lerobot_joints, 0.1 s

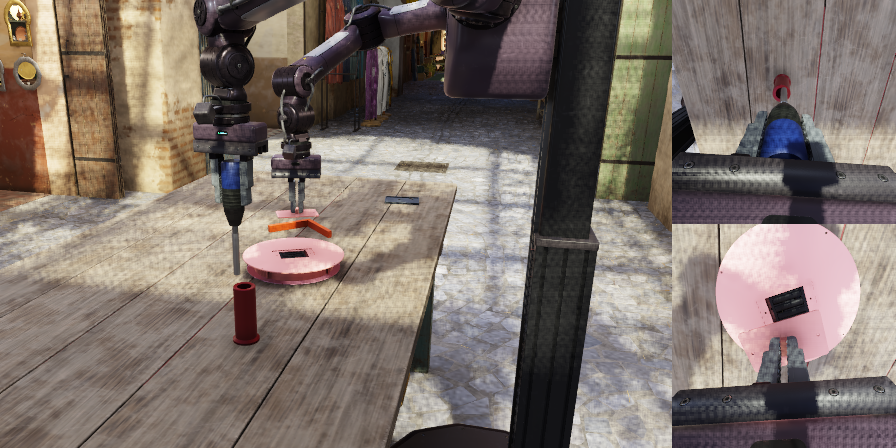R joints 82 15 -112 82 -65 -5 -127, 467 -52 905, 0 1 -100, 97 24 0, 7. L joints 100 66 -111 104 -78 1 33, 445 339 1030, 0 1 -100, 100 -8 0, 37. Torso joints 858. Base. Camera 43 1198 1273, 24 -92 -30, -97 -26 1
{"right_j1.pos": 81.9, "right_j2.pos": 15.4, "right_j3.pos": -111.6, "right_j4.pos": 82.3, "right_j5.pos": -65.3, "right_j6.pos": -4.7, "right_j7.pos": -126.8, "right_grip.pos": 6, "left_j1.pos": 100.0, "left_j2.pos": 66.4, "left_j3.pos": -111.1, "left_j4.pos": 104.3, "left_j5.pos": -77.7, "left_j6.pos": 0.7, "left_j7.pos": 32.7, "left_grip.pos": 33, "t1.pos": 857.7, "forward.pos": 0.0, "left.pos": 0.0, "turn_left.pos": 0.0}

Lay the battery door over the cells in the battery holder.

{"right_j1.pos": 81.8, "right_j2.pos": 15.1, "right_j3.pos": -111.7, "right_j4.pos": 81.7, "right_j5.pos": -65.5, "right_j6.pos": -4.5, "right_j7.pos": -126.8, "right_grip.pos": 0, "left_j1.pos": 100.0, "left_j2.pos": 66.3, "left_j3.pos": -111.1, "left_j4.pos": 103.9, "left_j5.pos": -77.6, "left_j6.pos": 0.9, "left_j7.pos": 32.4, "left_grip.pos": 0, "t1.pos": 857.8, "forward.pos": -0.6, "left.pos": -1.1, "turn_left.pos": -0.3}
